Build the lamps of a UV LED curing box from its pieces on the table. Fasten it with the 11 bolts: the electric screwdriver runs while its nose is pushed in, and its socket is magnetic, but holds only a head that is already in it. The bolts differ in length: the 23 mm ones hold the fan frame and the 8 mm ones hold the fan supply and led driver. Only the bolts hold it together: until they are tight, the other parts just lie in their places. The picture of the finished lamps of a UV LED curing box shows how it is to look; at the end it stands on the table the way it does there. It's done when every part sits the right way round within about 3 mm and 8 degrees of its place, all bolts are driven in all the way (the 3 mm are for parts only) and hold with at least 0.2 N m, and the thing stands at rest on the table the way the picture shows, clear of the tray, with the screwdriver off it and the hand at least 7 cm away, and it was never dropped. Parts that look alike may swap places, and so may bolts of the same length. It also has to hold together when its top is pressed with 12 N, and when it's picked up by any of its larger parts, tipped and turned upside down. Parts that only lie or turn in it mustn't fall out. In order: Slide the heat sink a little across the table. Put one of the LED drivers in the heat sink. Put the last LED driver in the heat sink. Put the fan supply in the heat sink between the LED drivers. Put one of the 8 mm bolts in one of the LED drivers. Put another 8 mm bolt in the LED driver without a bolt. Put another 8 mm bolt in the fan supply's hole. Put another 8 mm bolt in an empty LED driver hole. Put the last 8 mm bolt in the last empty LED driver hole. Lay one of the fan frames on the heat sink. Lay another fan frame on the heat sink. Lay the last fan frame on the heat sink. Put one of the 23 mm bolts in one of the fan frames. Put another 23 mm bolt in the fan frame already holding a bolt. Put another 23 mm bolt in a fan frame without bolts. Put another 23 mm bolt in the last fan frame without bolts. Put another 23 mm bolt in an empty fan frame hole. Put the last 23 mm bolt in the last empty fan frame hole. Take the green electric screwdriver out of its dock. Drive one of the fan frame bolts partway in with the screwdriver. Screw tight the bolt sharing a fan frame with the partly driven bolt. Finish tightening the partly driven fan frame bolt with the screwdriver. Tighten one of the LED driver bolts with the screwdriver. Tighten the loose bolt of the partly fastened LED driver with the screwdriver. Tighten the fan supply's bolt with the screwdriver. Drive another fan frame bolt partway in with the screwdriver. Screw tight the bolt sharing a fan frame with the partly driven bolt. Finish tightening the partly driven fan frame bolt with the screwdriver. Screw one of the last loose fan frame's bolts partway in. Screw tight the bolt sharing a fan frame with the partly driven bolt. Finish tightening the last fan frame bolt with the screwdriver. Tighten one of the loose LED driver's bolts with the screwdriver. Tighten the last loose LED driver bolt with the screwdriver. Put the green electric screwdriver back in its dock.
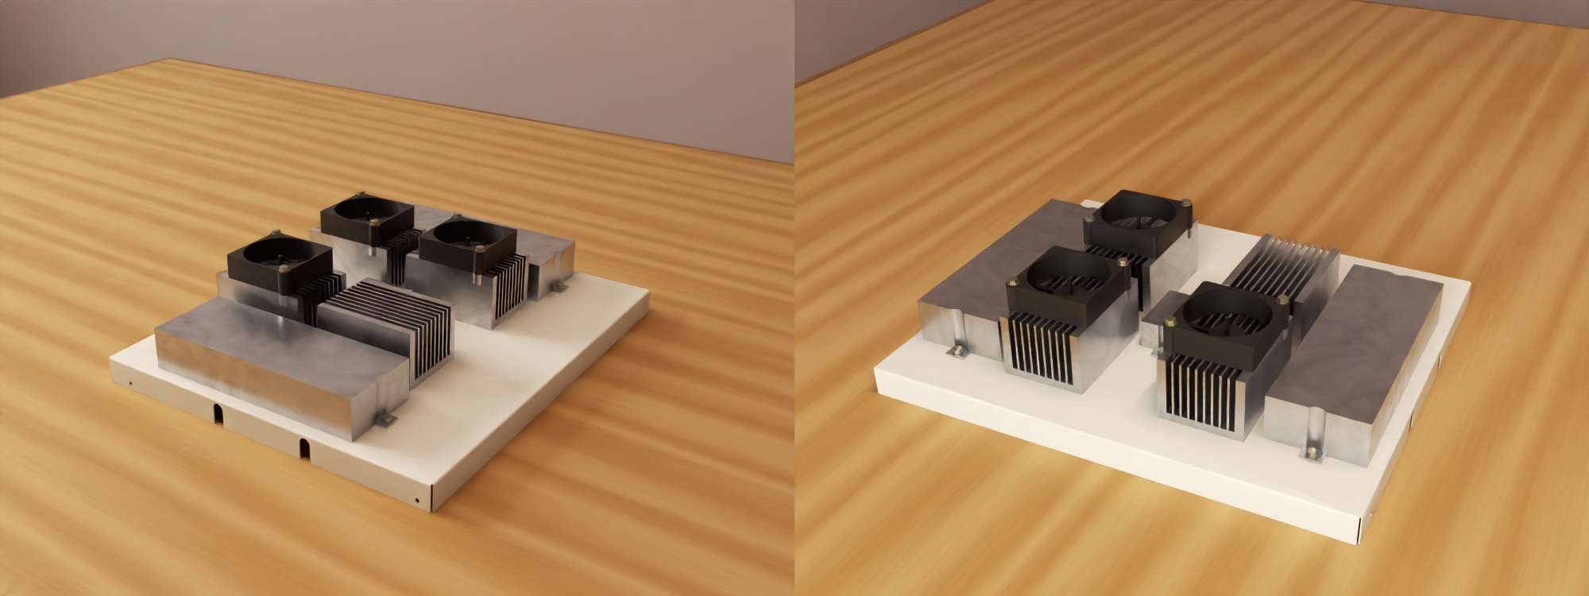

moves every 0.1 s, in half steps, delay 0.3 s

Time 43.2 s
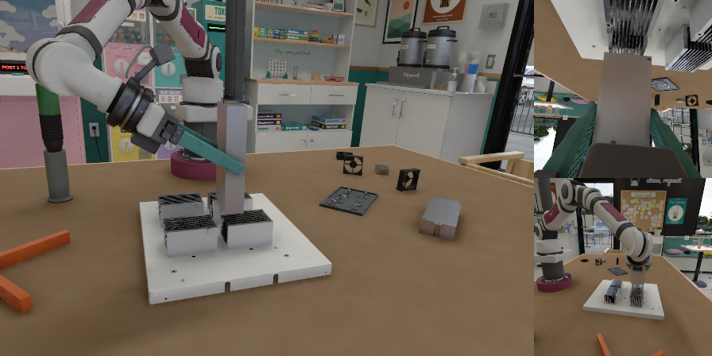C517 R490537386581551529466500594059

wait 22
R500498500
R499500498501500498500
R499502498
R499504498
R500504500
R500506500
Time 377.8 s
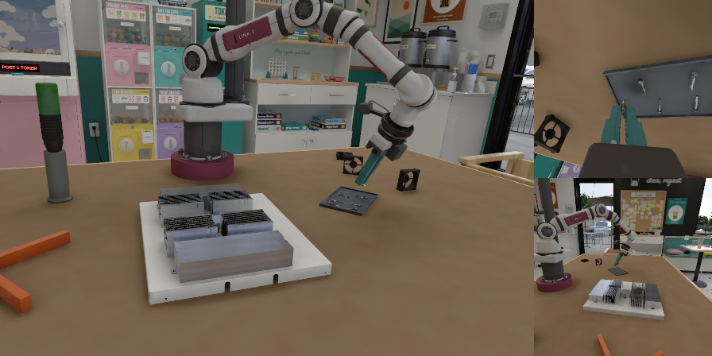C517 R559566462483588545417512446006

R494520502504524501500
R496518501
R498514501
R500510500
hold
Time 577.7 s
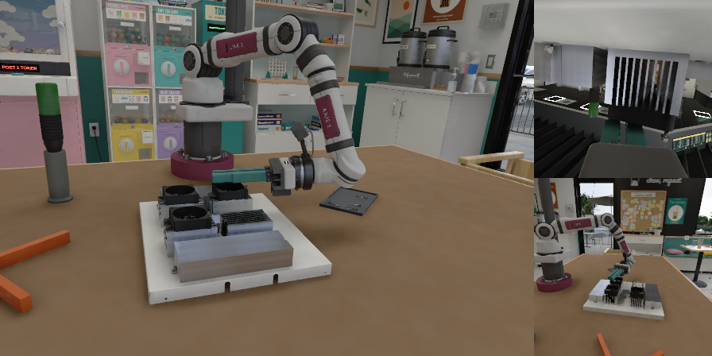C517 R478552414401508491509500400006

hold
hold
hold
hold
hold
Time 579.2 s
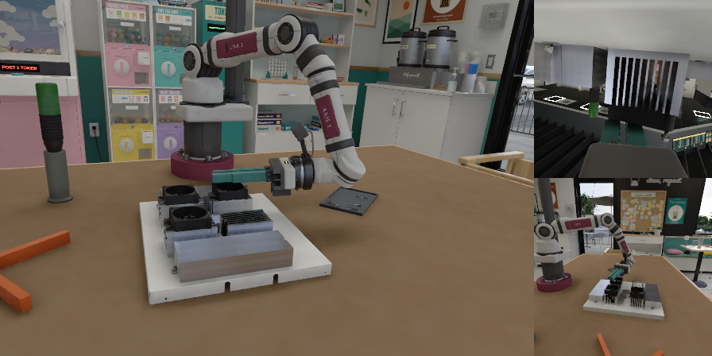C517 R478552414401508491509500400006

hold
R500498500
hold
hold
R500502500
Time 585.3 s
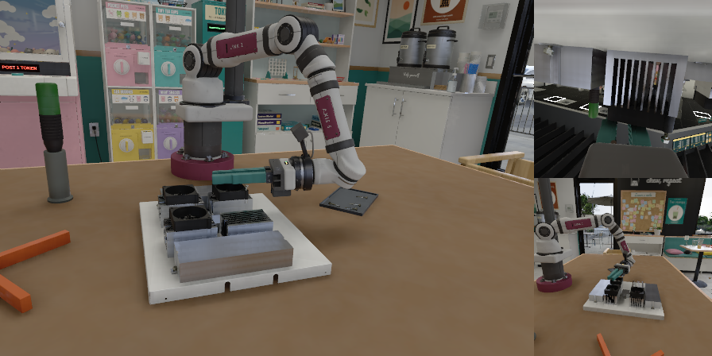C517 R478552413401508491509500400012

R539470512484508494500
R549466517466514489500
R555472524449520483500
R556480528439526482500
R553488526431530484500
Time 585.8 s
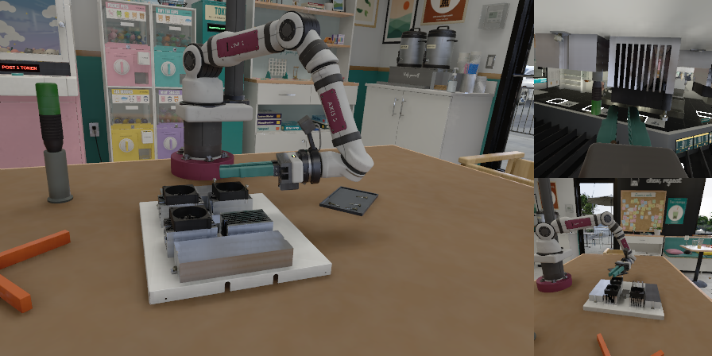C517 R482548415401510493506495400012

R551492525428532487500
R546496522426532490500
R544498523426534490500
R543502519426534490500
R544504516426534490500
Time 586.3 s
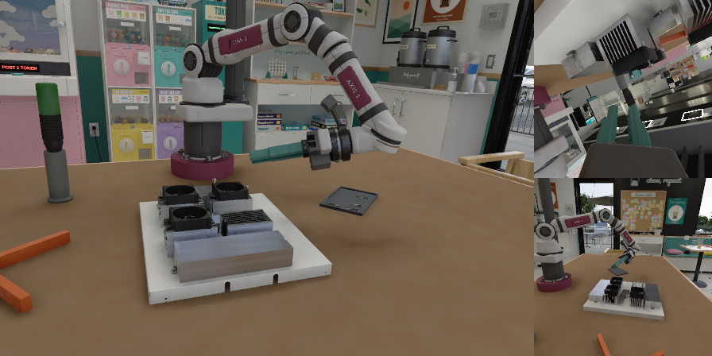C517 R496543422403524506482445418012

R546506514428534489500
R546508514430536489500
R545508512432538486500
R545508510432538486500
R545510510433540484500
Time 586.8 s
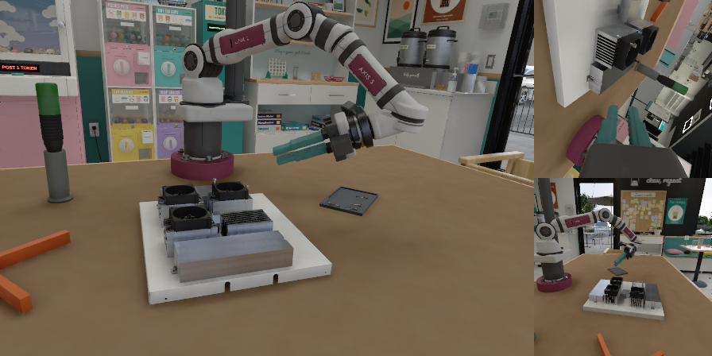C517 R509544428410541513457411484012

R545512512435542483500
R545514512438544480500
R545514512441546477500
R545516512445548476500
R545516512447550476500
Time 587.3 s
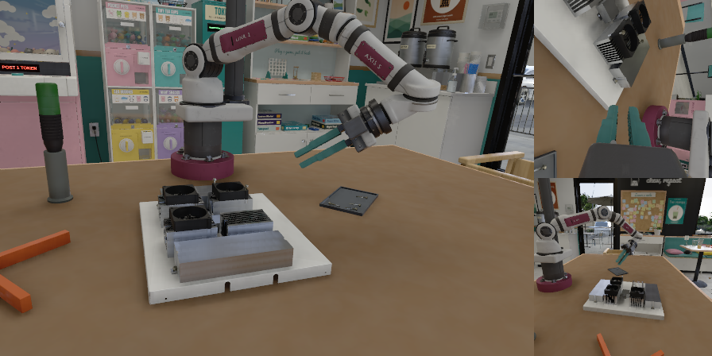C517 R520547431420558513452424545012

R545518512451552473500
R548518513456552469500
R549520513460554468500
R549520513463554467500
R551524512469556463500
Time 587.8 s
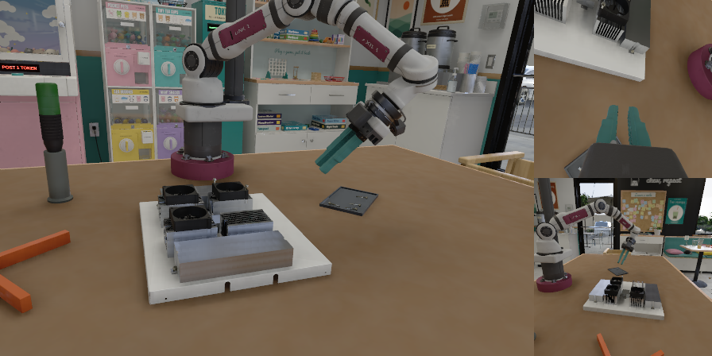C517 R532551434439579510472467590012

R554526514474556462500
R554526514479556462500
R549528513483552463500
R545530510490546465500
R538532508493540469500
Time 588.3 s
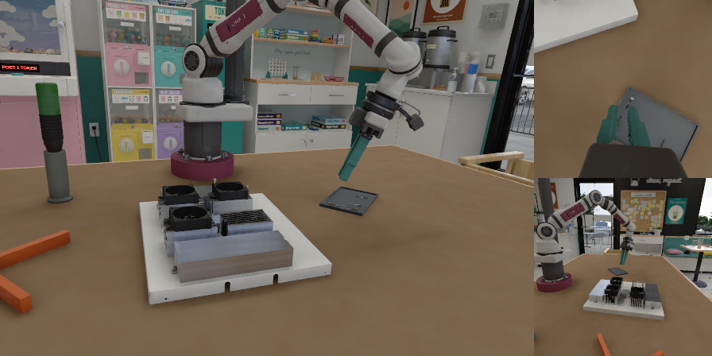C517 R546557437470595506515499599012

R527534507497530476500
R518536503499520484500
R509532502500510492500
R502524499
R500514500
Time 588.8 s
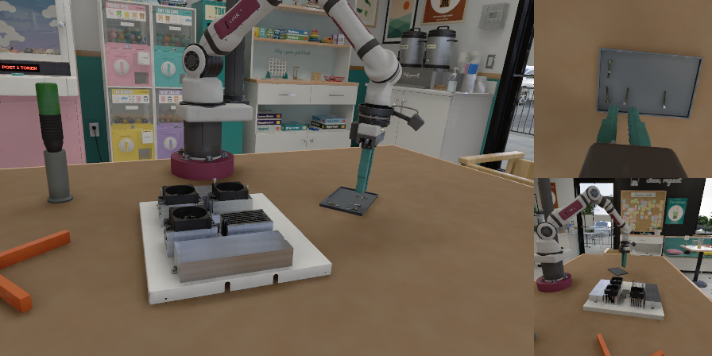C517 R557565439499600503551498586012

hold
hold
hold
hold
hold
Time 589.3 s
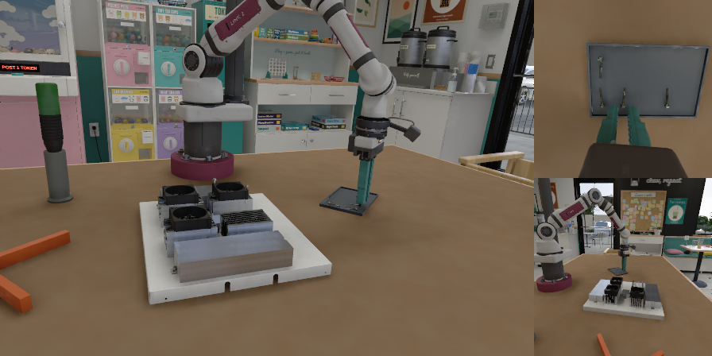C517 R558570439502600503555496584012

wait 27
R500504500
R501506498
R501508498
R500508500
hold
R498506501
hold
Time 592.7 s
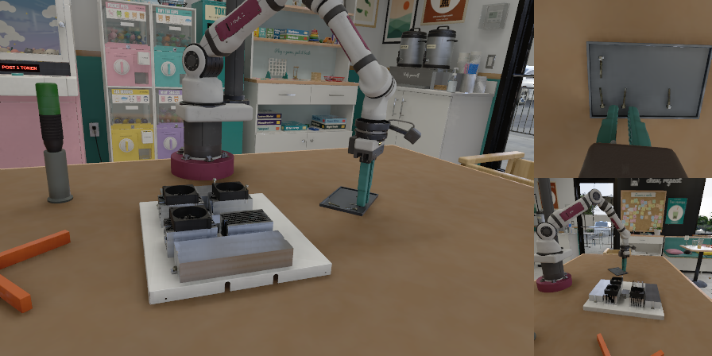C517 R558572439502600503555496584012

R501504502
hold
R500502500
R500502500500500500488
hold
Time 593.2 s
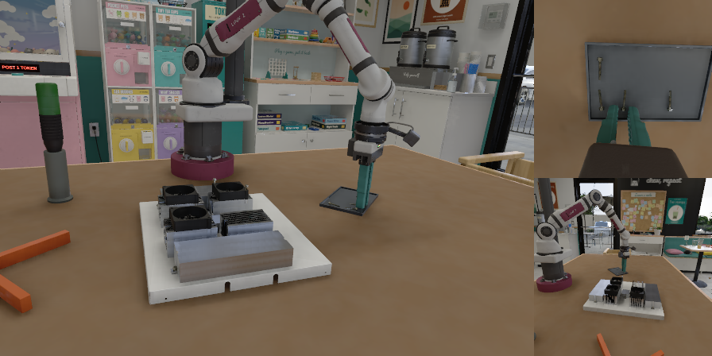C517 R558573439502600503555496584012

hold
hold
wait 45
R499494498
R498478499
R490460495503500497500
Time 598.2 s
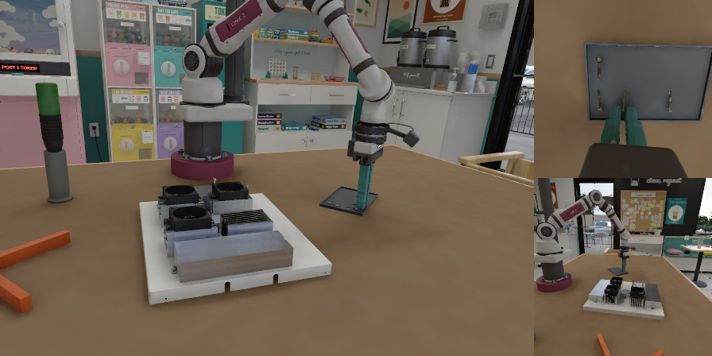C517 R558573439503600503555496584006

R476448488509498493500
R459446479513494488500
R443448468515492479500
R431452462515492473500
R424456461516492470500
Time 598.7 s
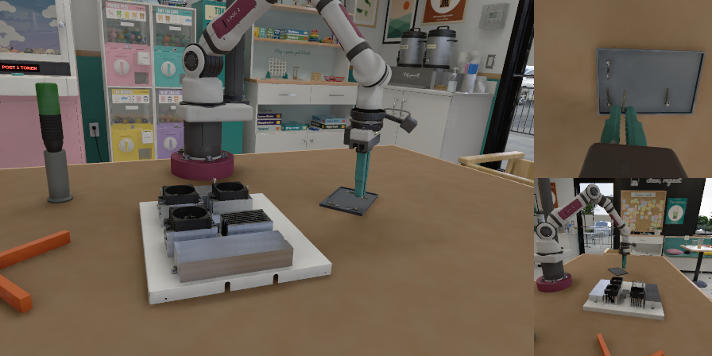C517 R555564437506600506554491584006

R424458461515492466500
R426460459510492462500
R424462459507492459500
R422468460502492458500
R420472460498494455500
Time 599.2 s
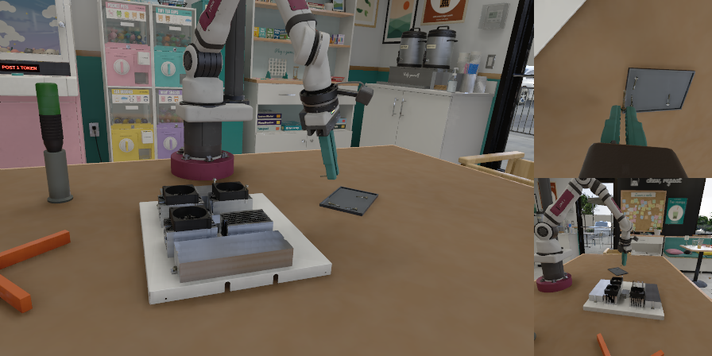C517 R536552427532593520542467585006

R421472462493496454500
R424472466489498453500
R424474468484500452500
R422476466480502454500
R421478464477504455500
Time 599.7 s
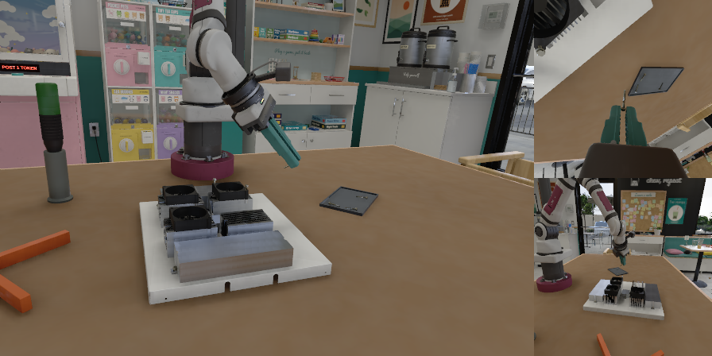C517 R516543418565573521522457587006

R421482464473506456500
R423488464468508455500
R424496466467512457500
R425504470464514462500
R430510472465516466500
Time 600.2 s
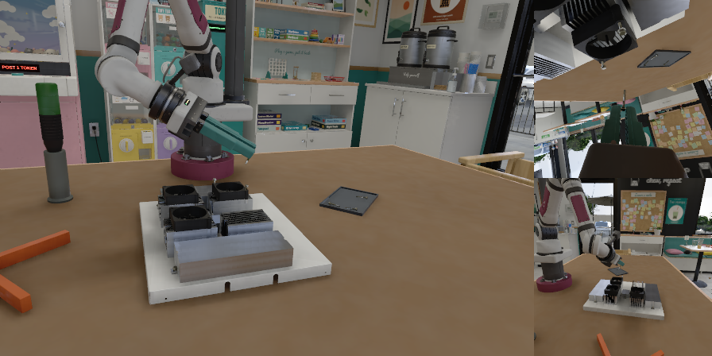C517 R495537409590544506509470595006

R440518473469514473500
R454526476476512480500
R472534483484510488500
R485536492491506492500
R493530498
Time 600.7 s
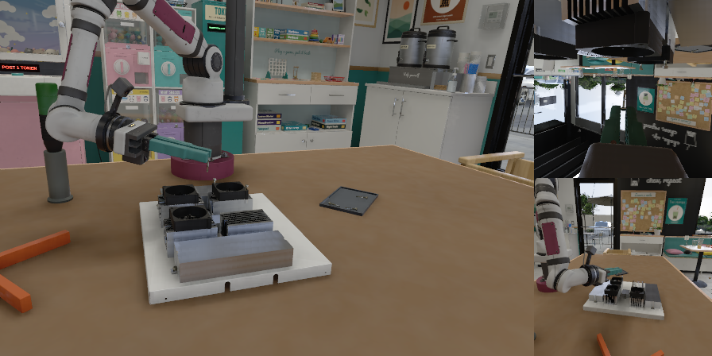C517 R477539402598514486514495599006

R496520499
hold
R500504500
hold
hold
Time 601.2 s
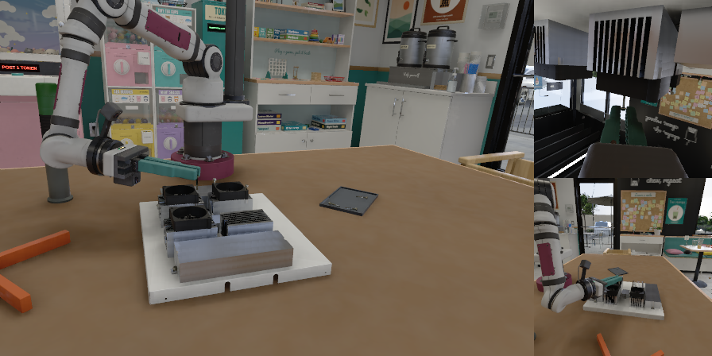C517 R473546400598508482518500598006

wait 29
R498502499
R498504499
R499504498
hold
R500502500
hold
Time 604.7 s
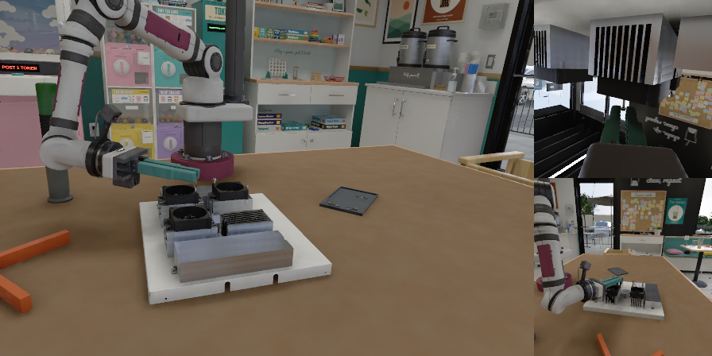C517 R473547400598508482518500598006

R500504500
R500504500
hold
R498502501
R500504500
R500506500
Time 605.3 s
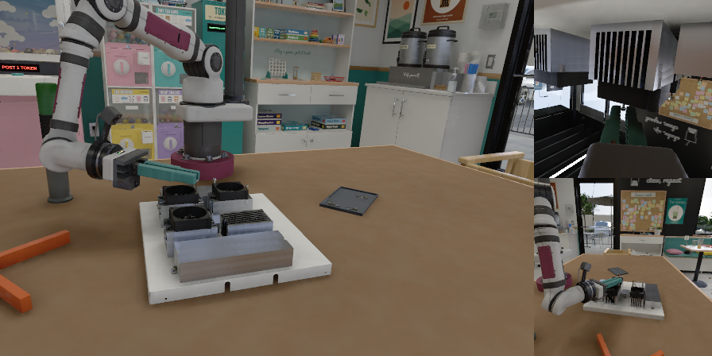C517 R473548400598508482518500598006

hold
hold
R500502500
R500504500
R500506500
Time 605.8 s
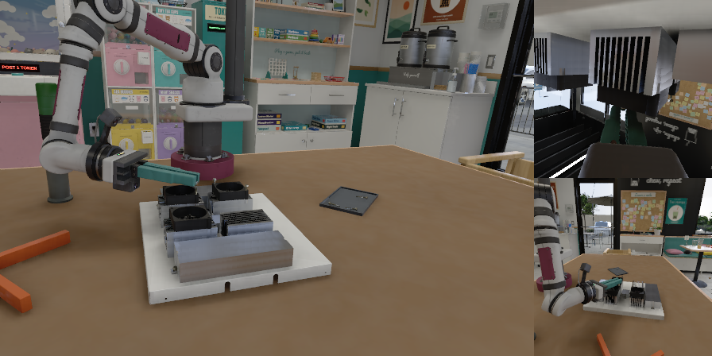C517 R473548400598508482518500598006

R500508500
R500510500
R502510499
R502510499
R502508499
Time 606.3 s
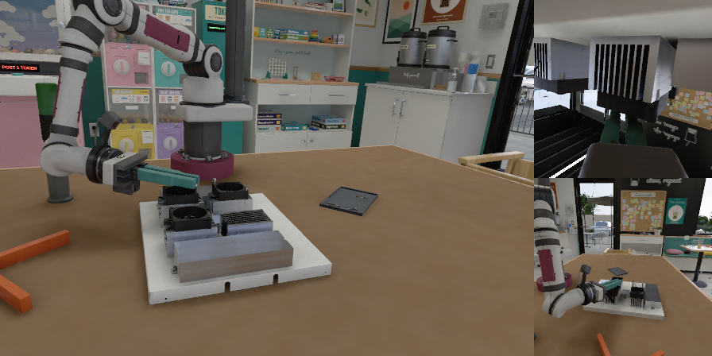C517 R473550400598508482518500598006

R500506500
R500504500
R500500500
hold
hold
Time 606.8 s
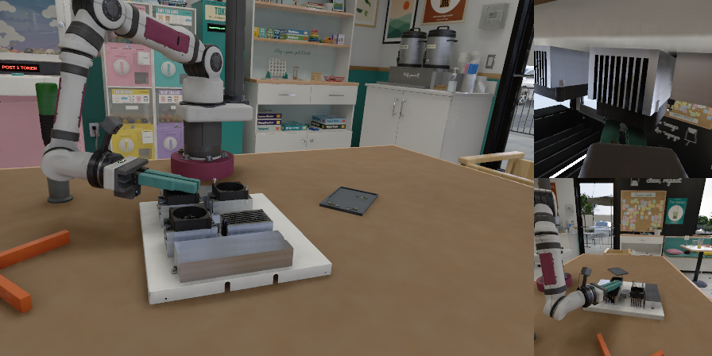C517 R473551400598507482518500598006

hold
hold
hold
hold
hold
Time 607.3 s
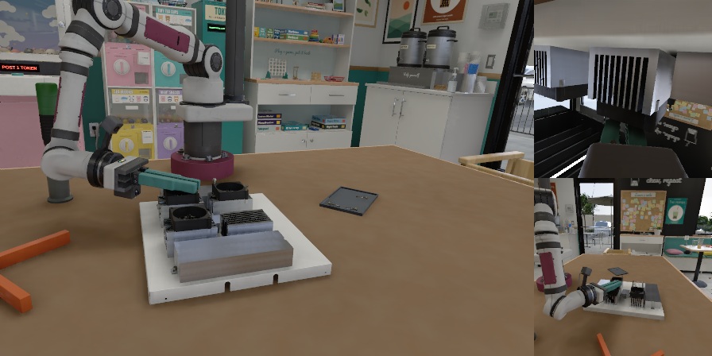C517 R474551400598508482518500598006

hold
hold
hold
hold
hold
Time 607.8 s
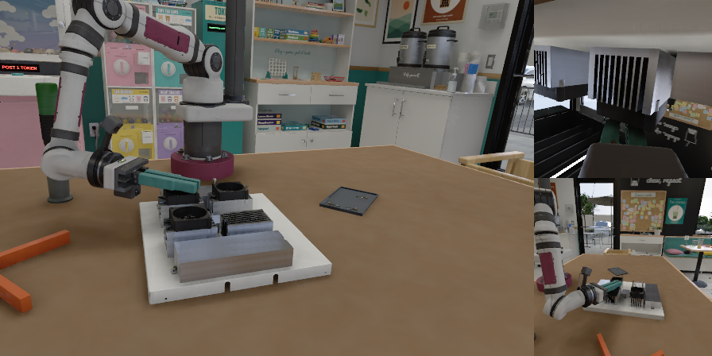C517 R474551400598508482518500598006

hold
hold
hold
hold
hold
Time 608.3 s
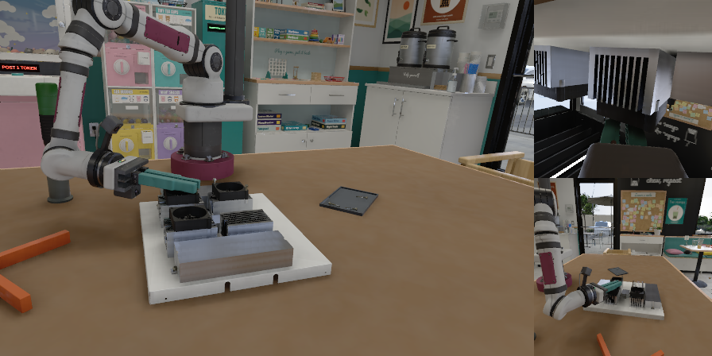C517 R474551400598508482518500598006

hold
hold
hold
hold
hold
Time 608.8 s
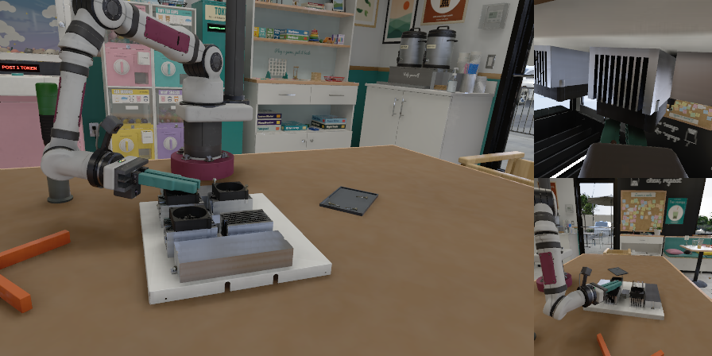C517 R474551400598508482518500598006

hold
hold
hold
hold
hold
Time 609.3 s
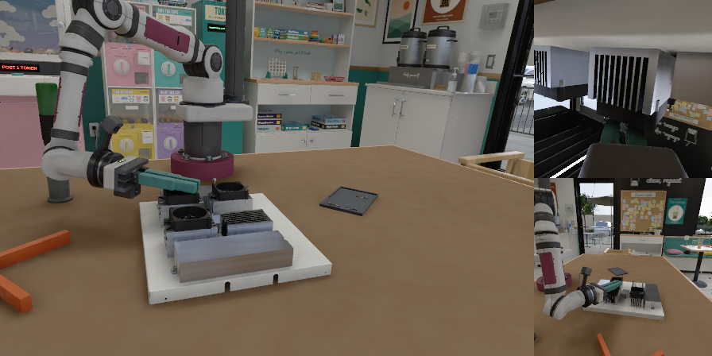C517 R474551400598508482518500598006

hold
hold
hold
hold
hold
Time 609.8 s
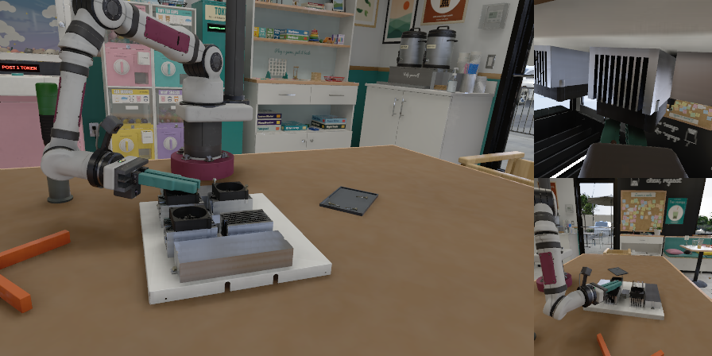C517 R474551400598508482518500598006

hold
hold
R500498500
hold
hold
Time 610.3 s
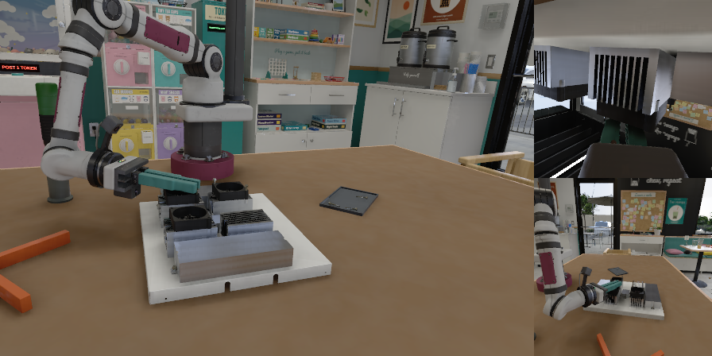C517 R474551400598508482518500598006

R498502501
R498504501
hold
hold
hold
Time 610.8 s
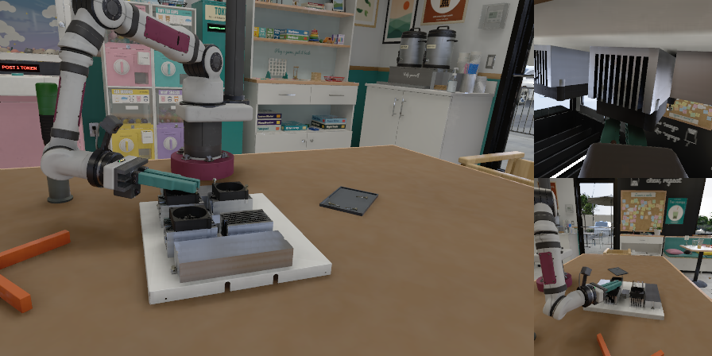C517 R473551400598508482518500598006

hold
hold
hold
hold
hold
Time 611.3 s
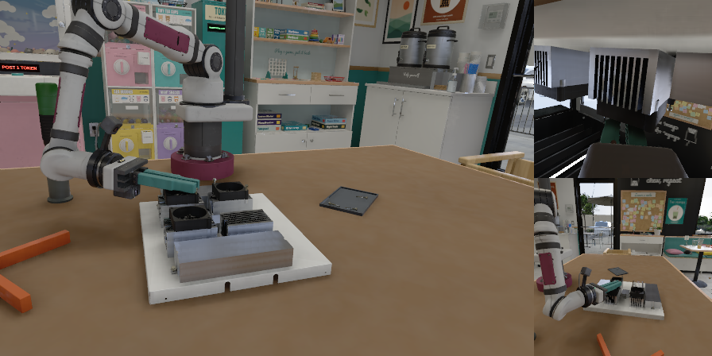C517 R473551400598508482518500598006

hold
hold
hold
hold
hold
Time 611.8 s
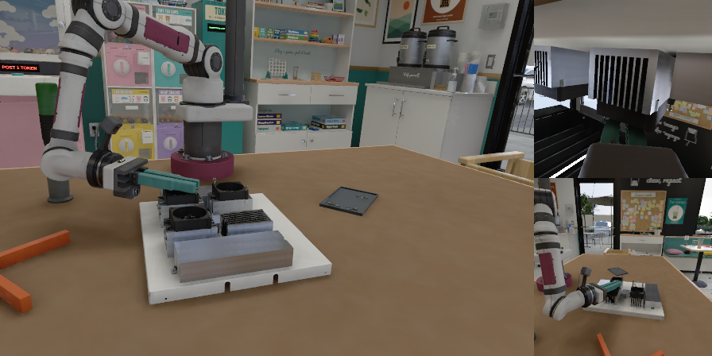C517 R473551400598508482518500598006

hold
hold
hold
hold
hold
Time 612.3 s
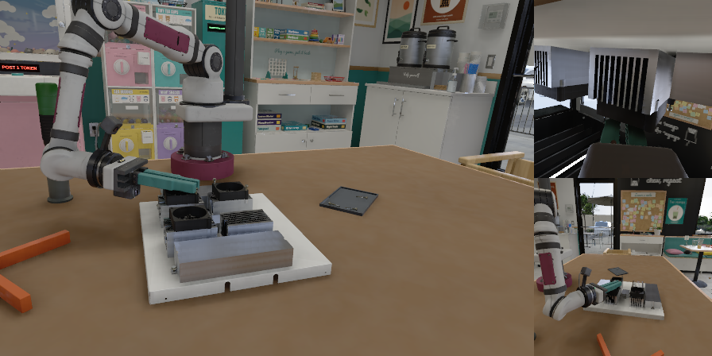C517 R473551400598508482518500598006

hold
hold
hold
hold
hold
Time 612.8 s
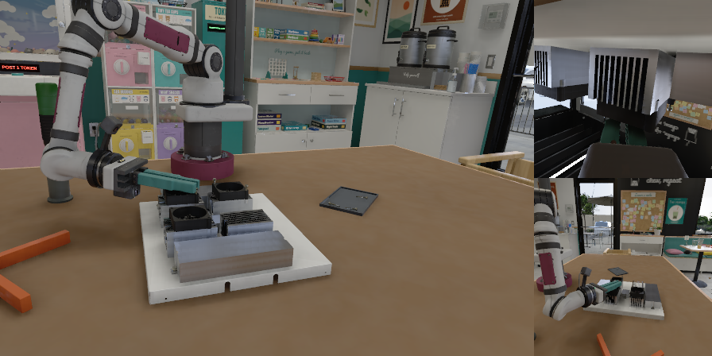C517 R473551400598508482518500598006

hold
hold
hold
hold
hold
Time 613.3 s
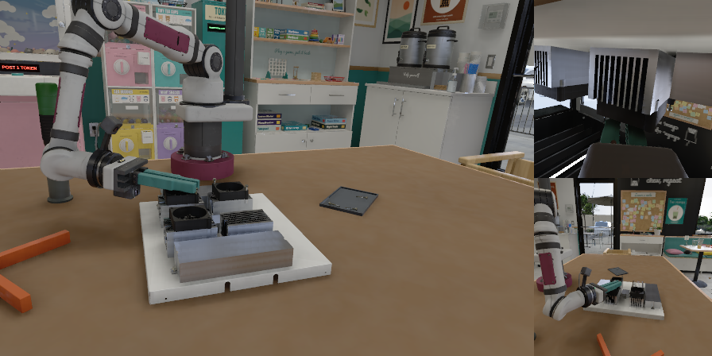C517 R473551400598508482518500598006

hold
hold
hold
hold
hold
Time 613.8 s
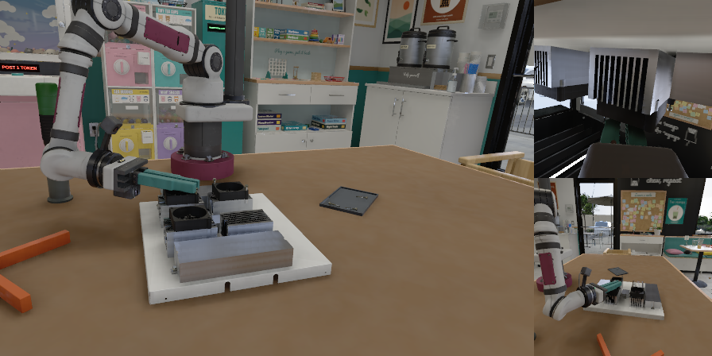C517 R473551400598508482518500598006

R500500500
R500498500
hold
R500500500
R500502500
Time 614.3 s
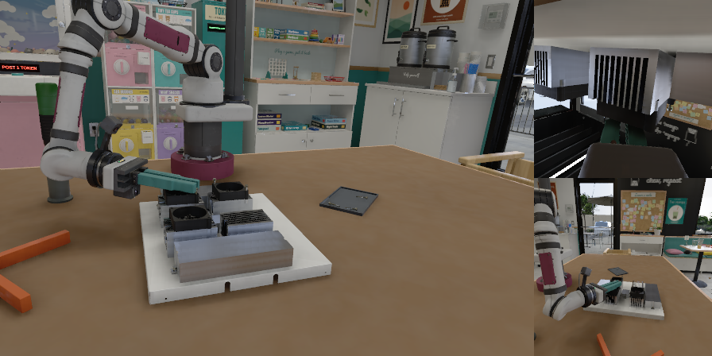C517 R473551400598508482518500598006

R500504500
R502502499
hold
hold
hold
